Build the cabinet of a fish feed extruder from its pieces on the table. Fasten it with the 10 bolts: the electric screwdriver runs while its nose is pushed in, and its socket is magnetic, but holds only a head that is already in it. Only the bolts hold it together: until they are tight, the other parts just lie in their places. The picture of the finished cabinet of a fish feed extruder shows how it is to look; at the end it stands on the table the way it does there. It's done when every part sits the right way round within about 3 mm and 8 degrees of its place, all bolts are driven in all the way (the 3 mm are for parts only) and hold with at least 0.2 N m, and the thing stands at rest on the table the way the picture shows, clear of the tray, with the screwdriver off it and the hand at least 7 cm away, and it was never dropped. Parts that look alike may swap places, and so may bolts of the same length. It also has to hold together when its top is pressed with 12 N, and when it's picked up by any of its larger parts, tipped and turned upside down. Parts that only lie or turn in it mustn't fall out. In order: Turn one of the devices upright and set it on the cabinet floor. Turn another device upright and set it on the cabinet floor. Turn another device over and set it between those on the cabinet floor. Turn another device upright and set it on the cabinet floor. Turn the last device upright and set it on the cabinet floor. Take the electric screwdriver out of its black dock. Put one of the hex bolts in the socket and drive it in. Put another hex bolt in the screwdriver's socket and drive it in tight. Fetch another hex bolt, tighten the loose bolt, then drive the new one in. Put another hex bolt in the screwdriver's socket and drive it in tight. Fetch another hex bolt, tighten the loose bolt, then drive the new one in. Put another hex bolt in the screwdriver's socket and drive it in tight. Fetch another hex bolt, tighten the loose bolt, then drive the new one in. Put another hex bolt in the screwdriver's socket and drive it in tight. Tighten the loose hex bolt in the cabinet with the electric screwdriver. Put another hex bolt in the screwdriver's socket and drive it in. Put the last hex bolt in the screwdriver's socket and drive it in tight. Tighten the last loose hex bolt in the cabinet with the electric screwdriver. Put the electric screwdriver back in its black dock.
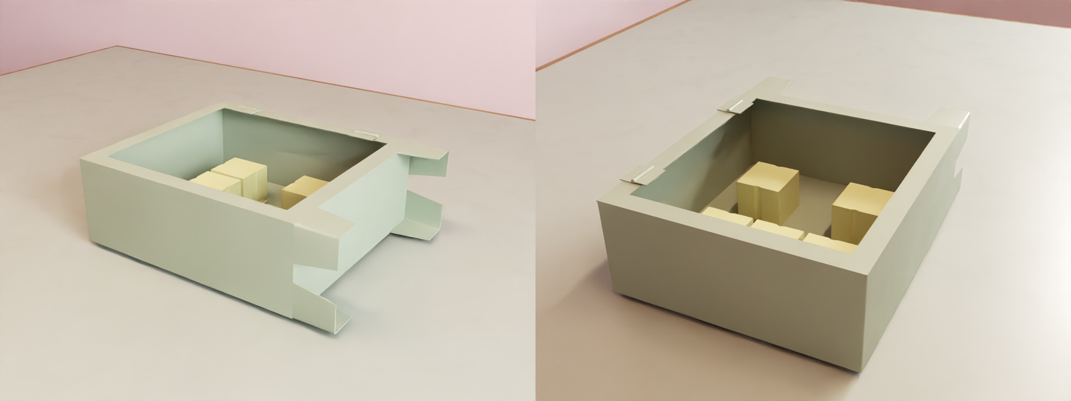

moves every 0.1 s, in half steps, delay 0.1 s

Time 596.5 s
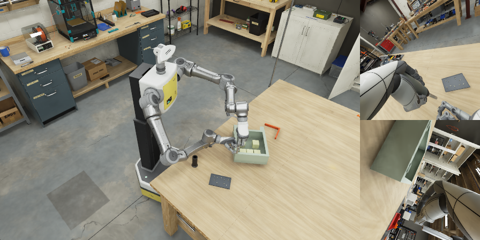C543 R596838541554527420583494555000t519546622i520557623m507548569r489546561e478819515 L590804534501600508491492599022t515470633i526431635m507431634r489454561e580762643

R481488469t502503499 L496496502500468500500t493465485
R483488475t502503499 L498496504500476500500t493465485
R491490486t502503499 L498496504t493465485
R496490496t502503499 Lt493465485
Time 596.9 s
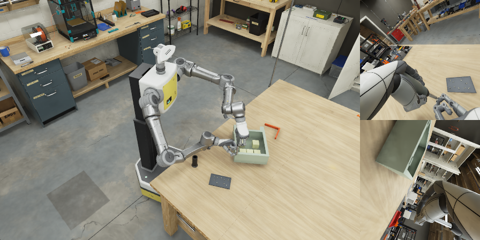C543 R593836535555527421583494555000t519546622i520557623m507548569r489546561e473816511 L590805534500600509471492595022t515470633i526431635m507431634r489454561e580762643

Rt502503499 Lt493465485
Rt502503499 Lt493465485
Rt502503499 Lt493465485
Rt502503499 Lt493465485
Rt502503499 Lt493465485
Rt502503499 Lt493465485
Rt502503499 Lt493465485
R498496504t502503499 Lt493465485
Rt502503499 Lt493465485
Rt502503499 Lt493465485
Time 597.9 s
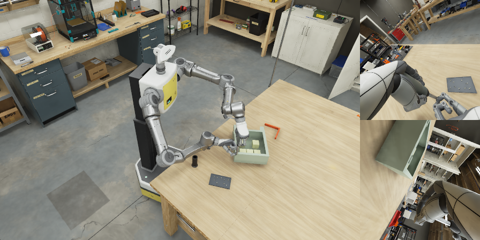C543 R592835534554527421583494555000t519546622i520557623m507548569r489546561e472816510 L590805534500600509471492595022t515470633i526431635m507431634r489454561e580762643

Rt502503499 Lt493465485
Rt502503499 Lt493465485
Rt502503499 Lt493465485
Rt502503499 Lt493465485
Rt502503499 Lt493465485
Rt502503499 Lt493465485
Rt502503499 Lt493465485
Rt502503499 Lt493465485
Rt502503499 Lt493465485
Rt502503499 Lt493465485
Rt502503499 Lt493465485
Rt502503499 Lt493465485
Rt502503499 Lt493465485
Rt502503499 Lt493465485
Rt502503499 Lt493465485
Rt502503499 Lt493465485
R500496502t502503499 Lt493465485
R500494500t502503499 Lt493465485
R500492502t502503499 Lt493465485
R500494504t502503499 Lt493465485
R500496506t502503499 Lt493465485
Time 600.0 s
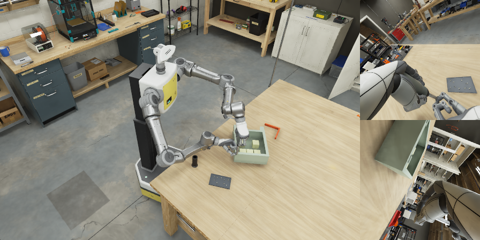C543 R593834534554527421583494555000t519546622i520557623m507548569r489546561e473815510 L590805534500600509471492595022t515470633i526431635m507431634r489454561e580762643

R498496506t502503499 Lt493465485
R496496504t502503499 Lt493465485
R494496502t502503499 Lt493465485
R496496498t502503499 Lt493465485
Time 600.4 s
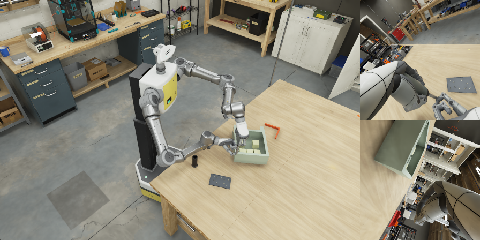C543 R592834535554527421583494555000t519546622i520557623m507548569r489546561e473816510 L590805534500600509471492595022t515470633i526431635m507431634r489454561e580762643

R500496498t502503499 Lt493465485
R502496500t502503499 Lt493465485
R502496504t502503499 Lt493465485
R500496506t502503499 Lt493465485
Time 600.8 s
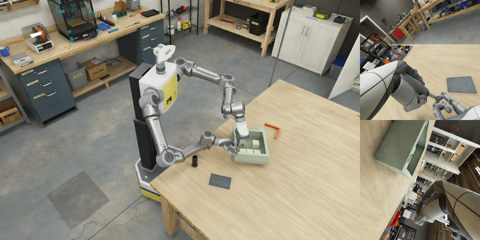C543 R592834534554527420583494555000t519546622i520557623m507548569r489546561e472815510 L590804534500600509471492595022t515470633i526431635m507431634r489454561e580762643

R498496508t502503499 Lt493465485
R496496506t502503499 Lt493465485
R494498504t502503499 Lt493465485
R496498500t502503499 Lt493464485
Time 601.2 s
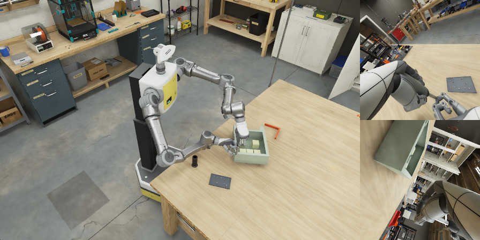C543 R592834535554527420583494555000t519545622i520557623m507548569r489546561e473815510 L590805534500600509471491595022t515470633i526431635m507431634r489454561e580762643

R498496498t502503499e504492496 Lt493464485
R500496500t502503499 Lt493465485
R502496502t502503499 Lt493465485
R502496506t502504499i500495498 Lt493465485
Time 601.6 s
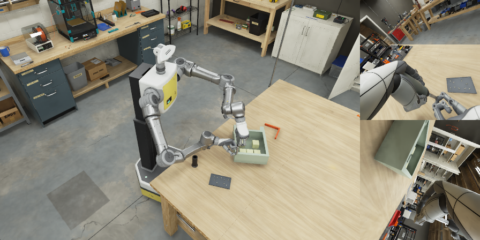C543 R592834534554527420583494555000t519546622i520557623m507548569r489546561e473814509 L590805534500600509471492595022t515470633i526431635m507431634r489454561e580762643

R500496508t502504499 Lt493465485
Rt503504498 Lt493465485
R494496504t502504498i501495497 Lt493465485
R496496502t502504498 Lt493464485
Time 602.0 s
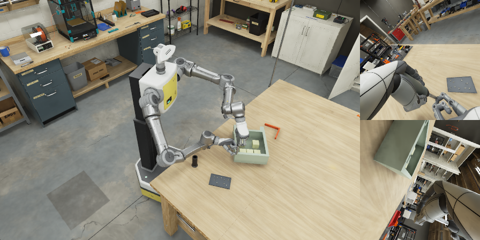C543 R592834535554527420583494555000t519545623i520556623m507548569r489546561e473815510 L590804534500600509471492595022t515470633i526431635m507431634r489454561e580762643

R498496500t503504498 Lt493464485
Rt502504498 Lt493465485
R500496502t503504498 Lt493465485
Rt502504498 Lt493465485
Rt503504498 Lt493465485
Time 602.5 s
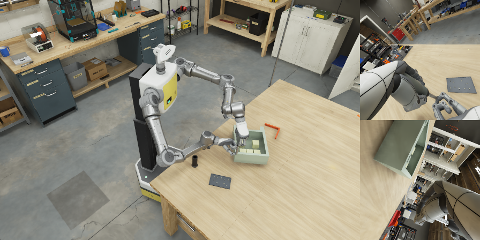C543 R592834534554527420583494555000t519545622i520556623m507548569r489546561e473815510 L590804534500600509471492595022t515470633i526431635m507431634r489454561e580762643

Rt503505498 Lt493465485
R498498504t503505498 Lt493465485
R498504504t503505498 Lt493465485
R498512504t502505498 Lt493465485
R498516504t502504498 Lt493465485
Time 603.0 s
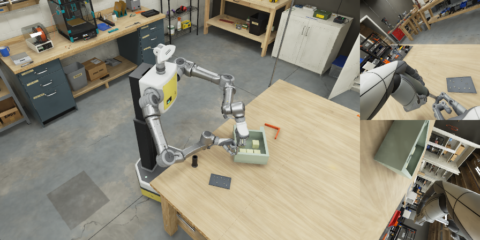C543 R592834534555527420583494555000t519545622i520556623m507548569r489546561e473815510 L590805534500600509471492595022t515470633i526431635m507431634r489454561e580762643

R498518504t502505498 Lt493465485
Ri500497499 Lt493465485
R498502502 Lt493465485
Lt493465485
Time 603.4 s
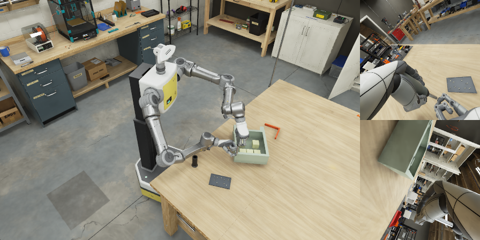C543 R592837534554527420583494555000t519546622i520556623m507548569r489546561e472817511 L590805534500600509471492595022t515470633i526431635m507431634r489454561e580762643

R498498504 Lt493465485
Rt500504498m500501500 Lt493465485
Rt500504498 Lt493465485
Rt500504498 Lt493465485
Lt493465485
Lt493465485
R500496502 Lt493465485
Lt493465485
R502498506 Lt493465485
R506498512 Lt493465485
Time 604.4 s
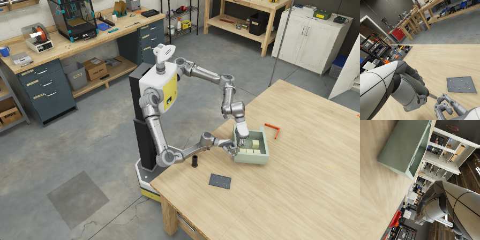C543 R592837535554527421583494555000t519546622i520555623m507549569r489546561e472817511 L590805534500600509471492595022t515470633i526431635m507431634r489454561e580762643

R511498524 Lt493465485
R515500533 Lt493465485
R517502537 Lt493465485
R515500533 Lt493465485
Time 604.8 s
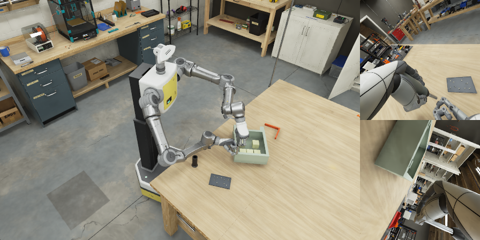C543 R595837538554527420583494555000t519546622i520555623m507549569r489546561e475818513 L590805534500600509471492595022t515470633i526431635m507431634r489454561e580762643

R511500526 Lt493465485
R507500518 Lt493465485
R502498510 Lt493465485
Lt493465485
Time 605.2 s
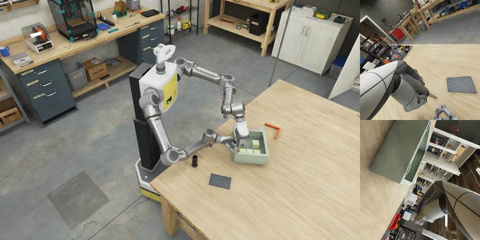C543 R597838543554527420583494555000t519546622i520555623m507549569r489546561e479820517 L590805534500600509471492595022t515470633i526431635m507431634r489454561e579762643

Lt493465485
Lt493465485
Lt493465485
Lt493465485
Lt493465485
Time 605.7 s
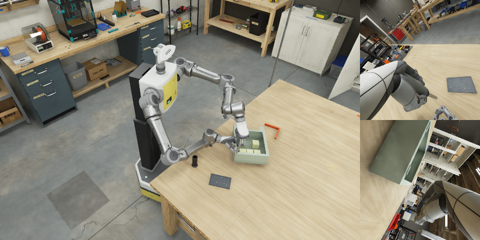C543 R597838544554527420583494555000t519546622i520555623m507549569r489546561e479820517 L590805534500600509471492595022t515470633i526431635m507431634r489454561e579762643

Lt493465485
Lt493465485
Lt493465485
Lt493465485
Lt493465485
Lt493465485
Lt493465485
Lt493465485
Lt493465485
Lt493465485
Lt493465485
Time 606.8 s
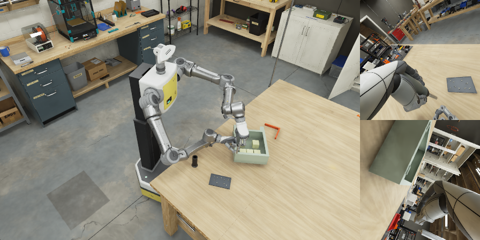C543 R597838544554527420583494555000t519546622i520555623m507549569r489546561e479820517 L590805534500600509471492595022t515470633i526431635m507431634r489454561e579762643

Lt493465485
Lt493465485
Lt493465485
Lt493465485
Lt493465485
Lt493465485
Lt493465485
Lt493465485
Lt493465485
Lt493465485
Lt493465485
